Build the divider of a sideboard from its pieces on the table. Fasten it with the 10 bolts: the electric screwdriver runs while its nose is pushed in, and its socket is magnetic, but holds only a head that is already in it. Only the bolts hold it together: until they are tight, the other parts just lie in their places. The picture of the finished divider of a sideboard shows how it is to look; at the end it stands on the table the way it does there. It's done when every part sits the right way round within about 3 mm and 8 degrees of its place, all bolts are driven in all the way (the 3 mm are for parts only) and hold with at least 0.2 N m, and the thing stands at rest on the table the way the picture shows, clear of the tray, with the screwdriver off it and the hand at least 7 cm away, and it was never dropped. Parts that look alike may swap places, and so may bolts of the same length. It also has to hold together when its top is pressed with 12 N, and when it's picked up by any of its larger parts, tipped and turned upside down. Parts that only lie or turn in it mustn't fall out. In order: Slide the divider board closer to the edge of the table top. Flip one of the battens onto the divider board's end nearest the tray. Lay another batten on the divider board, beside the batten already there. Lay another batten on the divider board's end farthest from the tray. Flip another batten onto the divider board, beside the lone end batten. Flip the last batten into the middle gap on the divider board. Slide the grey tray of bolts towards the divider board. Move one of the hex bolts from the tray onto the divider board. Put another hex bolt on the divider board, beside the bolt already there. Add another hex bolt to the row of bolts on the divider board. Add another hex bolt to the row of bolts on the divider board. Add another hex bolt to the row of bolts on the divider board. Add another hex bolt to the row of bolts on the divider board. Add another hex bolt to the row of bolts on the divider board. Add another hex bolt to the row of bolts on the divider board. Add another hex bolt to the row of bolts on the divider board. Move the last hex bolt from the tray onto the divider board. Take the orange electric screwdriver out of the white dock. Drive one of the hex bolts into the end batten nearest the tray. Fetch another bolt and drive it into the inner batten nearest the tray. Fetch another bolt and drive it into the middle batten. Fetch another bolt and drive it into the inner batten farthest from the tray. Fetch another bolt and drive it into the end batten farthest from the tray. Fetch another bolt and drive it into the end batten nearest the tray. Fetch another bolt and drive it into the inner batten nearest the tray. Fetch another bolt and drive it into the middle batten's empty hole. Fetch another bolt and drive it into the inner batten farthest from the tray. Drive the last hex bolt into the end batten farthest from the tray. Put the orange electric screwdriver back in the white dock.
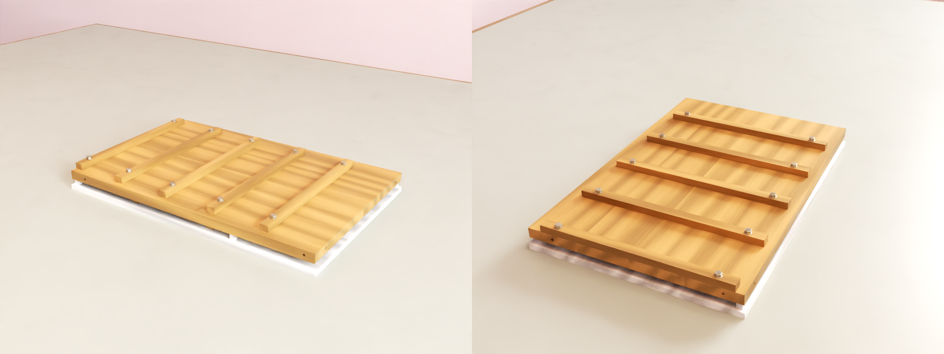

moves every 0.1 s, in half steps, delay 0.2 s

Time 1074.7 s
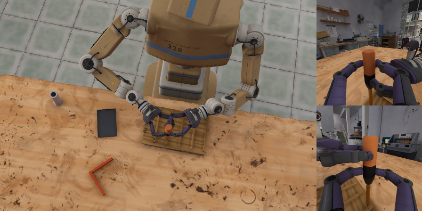C568 R523893373567500426426499433022t500480631i500518631e431886459 L522883373411500454454502589023t500520644i500480645e625911434

Rt500492500i500509500
Rt500495499
Ri500504500
Rt500500499
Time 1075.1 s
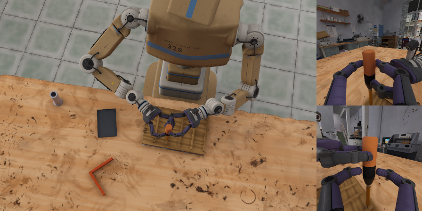C568 R523893373567500426426499433032t500474631i500523631e431886459 L522883374411500454454502589023t500520644i500480645e625911434

hold
hold
R503498501
R505498497t500501500i500498499
Rt500503499i500495498
